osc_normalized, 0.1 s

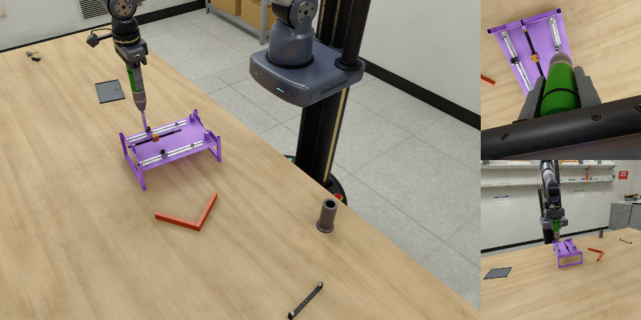R 577 -79 265, -2 0 -100, -8 -100 0, 37. Base. Camera 931 858 842, -45 -59 -67, -79 61 1

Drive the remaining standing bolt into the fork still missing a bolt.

[0.000, 0.002, -0.007, 0.000, 0.000, 0.000, 1.00, 0.000, 0.000, 0.000]
